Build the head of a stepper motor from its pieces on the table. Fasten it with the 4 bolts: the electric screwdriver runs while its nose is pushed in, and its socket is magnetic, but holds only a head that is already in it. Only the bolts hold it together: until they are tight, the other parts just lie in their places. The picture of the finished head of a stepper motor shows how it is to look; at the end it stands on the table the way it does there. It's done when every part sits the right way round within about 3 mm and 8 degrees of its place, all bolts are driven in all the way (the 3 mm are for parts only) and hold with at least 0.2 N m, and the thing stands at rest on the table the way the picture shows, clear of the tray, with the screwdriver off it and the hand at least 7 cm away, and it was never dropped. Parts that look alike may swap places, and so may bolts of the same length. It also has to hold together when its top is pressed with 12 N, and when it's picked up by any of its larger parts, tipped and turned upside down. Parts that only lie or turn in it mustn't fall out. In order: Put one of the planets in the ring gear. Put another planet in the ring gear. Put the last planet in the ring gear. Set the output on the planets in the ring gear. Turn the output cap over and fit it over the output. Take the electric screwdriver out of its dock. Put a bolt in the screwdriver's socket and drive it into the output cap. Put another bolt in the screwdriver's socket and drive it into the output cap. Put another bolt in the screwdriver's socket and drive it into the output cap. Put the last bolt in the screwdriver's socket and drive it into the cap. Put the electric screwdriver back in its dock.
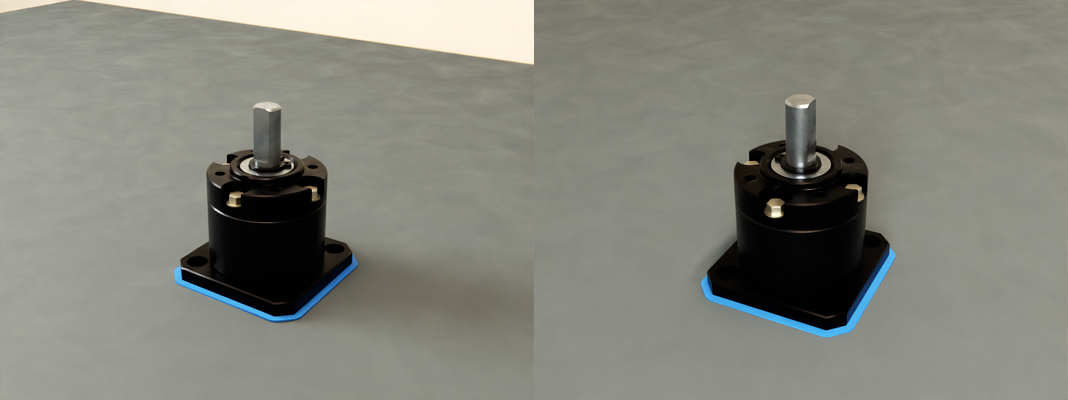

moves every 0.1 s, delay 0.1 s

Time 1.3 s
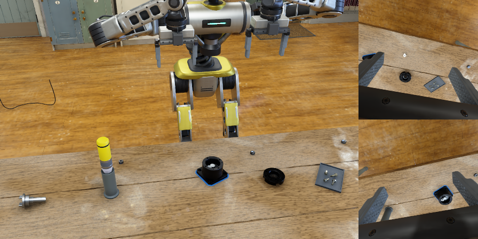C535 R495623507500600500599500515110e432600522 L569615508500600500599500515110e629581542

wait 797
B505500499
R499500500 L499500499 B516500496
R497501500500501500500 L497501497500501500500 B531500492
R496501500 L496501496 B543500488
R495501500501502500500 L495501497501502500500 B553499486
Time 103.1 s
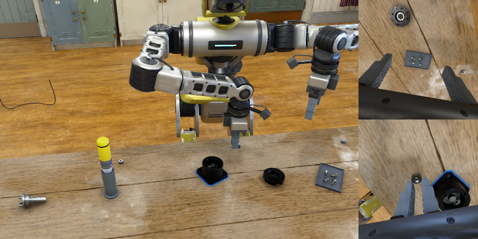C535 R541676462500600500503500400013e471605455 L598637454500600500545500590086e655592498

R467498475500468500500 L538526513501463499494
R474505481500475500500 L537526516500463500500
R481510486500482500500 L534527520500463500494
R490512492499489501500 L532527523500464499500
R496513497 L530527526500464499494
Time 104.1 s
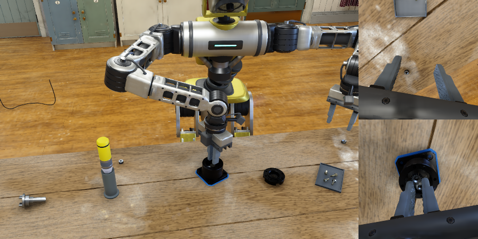C535 R524681449500600500556500417013e455608458 L634666477500600500420500560056e665612542

L528527529500464499494e489511541
Re501497500 L526528526500467499500
L522527522500471500494
L517526518500477500500
L512524513500484500494
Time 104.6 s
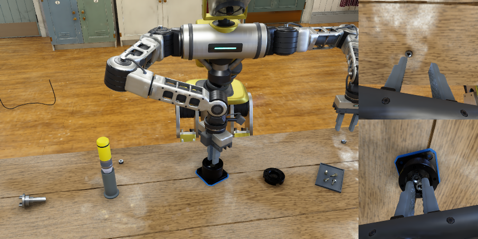C535 R524681449500600500556500417013e455607458 L648680491500600500400500502038e660618562

L507521507500491500500
L503517503500496500494
L501512501
L500507500500500500496
L500503500
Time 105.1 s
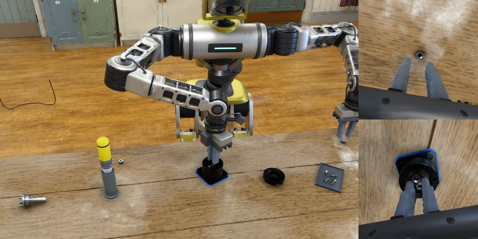C535 R524681449500600500556500417013e455607458 L651691494499600500401499485026e659617564

hold
hold
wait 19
R501501500 L500503500
R501503500 L500506501500500500503
R500505500 L500507501
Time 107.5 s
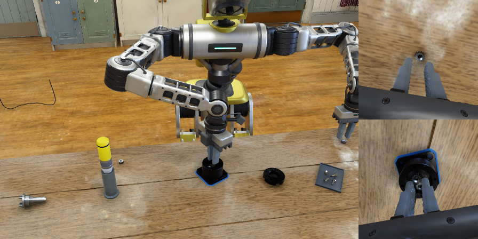C535 R524681449500600500556500417013e455607458 L651692494499600500401499485022e659617564

R500506500 L500506500
R501506501 L500504500
R502505501 L500502500500500500496
R501504501
hold
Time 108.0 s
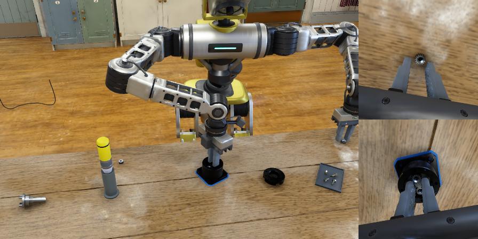C535 R525684449500600500556500417013e456609458 L651695495499600500401499485025e659617563

R500502500
R501503500
hold
hold
hold
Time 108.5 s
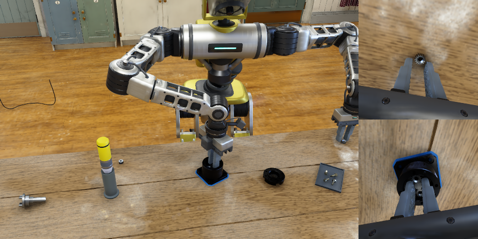C535 R525685449500600500556500417013e457609458 L651695495499600500401499485021e659617563

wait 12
L501500500500500500494
R500501500
R500502500 L500500500500500500495
hold
R500501500500500500515
R500500500500500500504 L500500500500500500495
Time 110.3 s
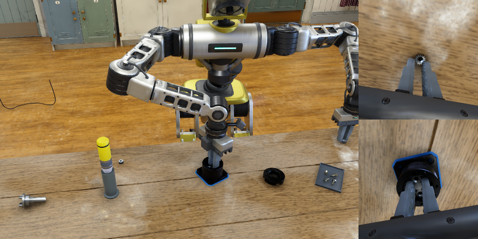C535 R525686449500600500556500417013e457610458 L651695495499600500401499485014e659617563

hold
hold
hold
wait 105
L500499500
R500499500 L500496500
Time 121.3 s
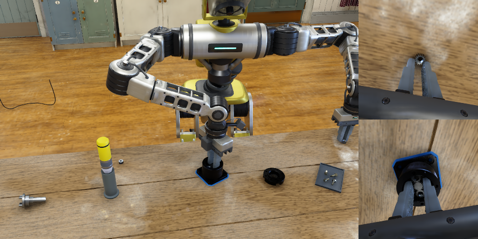C535 R525686449500600500556500417017e456610458 L651694495499600500401499485013e659617563

R500496500 L499492499
R500493500 L498488499
R499489500 L494485497
R498484501 L488484493500498500500
R493482502500499500500 L479485486500497500500
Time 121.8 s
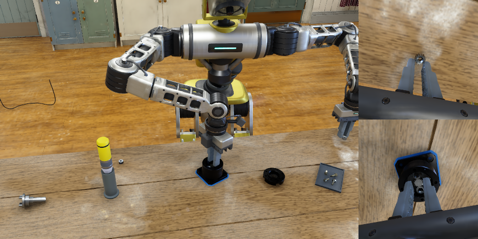C535 R525682449500600500556500417017e456608458 L649689494500600500401499485013e659617564

R487483503500498500510 L471487481500497500500e510501474
R476485503500496500500e477490511 L464490476500496500500
R467488505500495500500 L458492474500496500500e512496453
R459491507500494500500 L456492472500495500500
R453496509501493500500 L456493473500495500500e505491441
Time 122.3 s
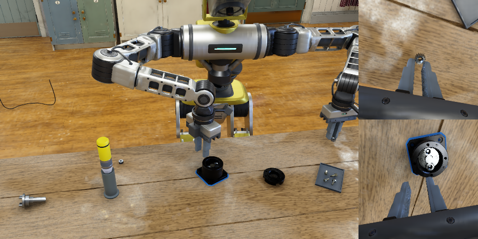C535 R513674451501600500561499421027e446603463 L631683482500600500403500478013e664615547

R450496509500493500500 L456492472500495500500
R448498509500492501500 L456493473500495500500e495485438
R448501508500492501500 L456493473499495501500
R450503508500493500500 L455493473499495501500e482486439
R450507509500493500500e469511546 L454494475500495500500
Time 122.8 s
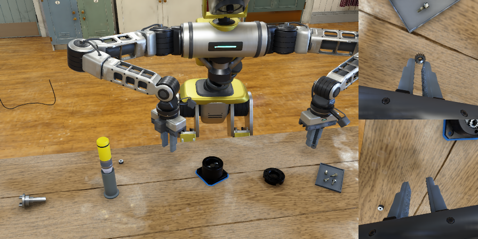C535 R486673455501600500572499430027e423603481 L608679467500600500405500469013e663609515

R450509508500492501500 L453495477500495500500e472489445
R450511509500492501500e478515548 L453496481499495500500
R451510509500492500500 L451494484499495500500
R454513508500493500500 L449495488500495501500
R459517507500494501500 L448497491500495500500
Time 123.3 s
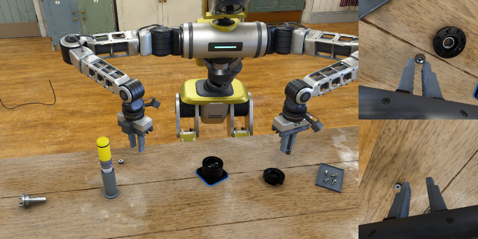C535 R459678460501600500581499441027e409609507 L582676457501600500408500460013e648603485

R468517505500495501500 L448496492499495500500
R476518504500496501500 L448497494499495500500
R486517503 L448497493499495501500
R494516501500499500500 L447497493500495501500
R498512500 L448497493500495501500e451499481
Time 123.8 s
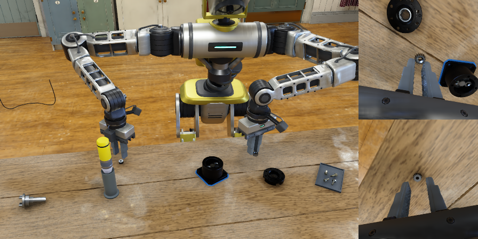C535 R446688462500600500585500447027e406611519 L554674453501600499413500451013e625603467

R499508499 L449497492499495500500
R500504500 L453499493499495500500
L458502495500496501500
L468507496500497501500
L478511497
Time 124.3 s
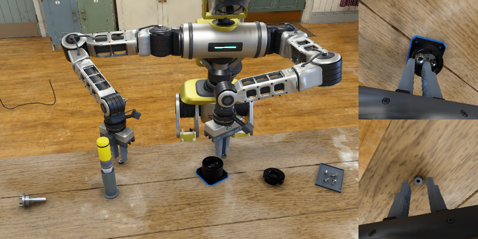C535 R446691462500600500585500447027e406612518 L529674449501600499417500444013e600604459

L488513498499499500500
L495513499
L499511500
L500507501
L500504501
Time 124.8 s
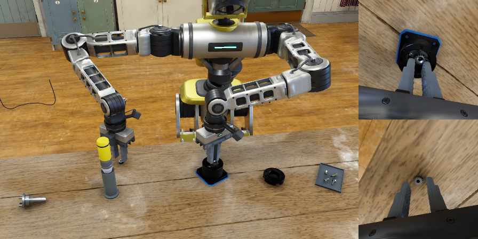C535 R446691462500600500585500447027e406612518 L524681449501600499418500443013e593608458

hold
hold
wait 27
R500503500 L501501500
R500507500 L501503500
R500509500 L501505500
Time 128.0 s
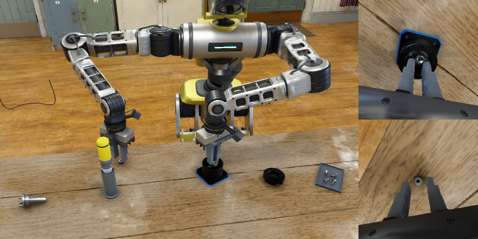C535 R446691462500600500585500447027e406612518 L524681449501600499418500443013e593608458

R500507500 L500506500
R500504500 L500506499
R500502500500500500494 L501505499
L501503499
R500500500500500500494 L501502499
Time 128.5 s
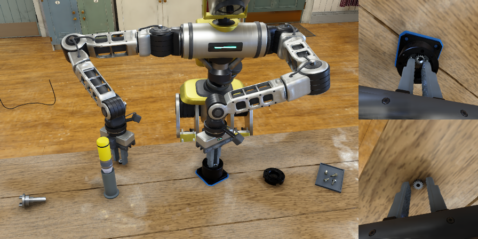C535 R446694462500600500585500447024e407612517 L525684449501600499418500443013e593610458

R500500500500500500494 L500502499
R500500500500500500494 L500503499
hold
hold
R500500500500500500494
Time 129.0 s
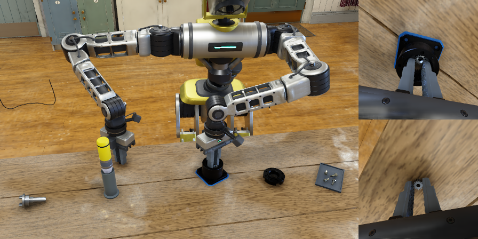C535 R446694462500600500585500447016e407612517 L525685449501600499418500443013e593611458

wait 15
L501501500
L500502500
hold
L500501500500500500514
L500501500500500500504
hold
hold
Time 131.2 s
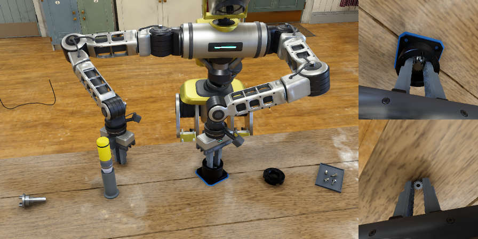C535 R446694462500600500585500447016e407612517 L525686449501600499418500443017e593611458

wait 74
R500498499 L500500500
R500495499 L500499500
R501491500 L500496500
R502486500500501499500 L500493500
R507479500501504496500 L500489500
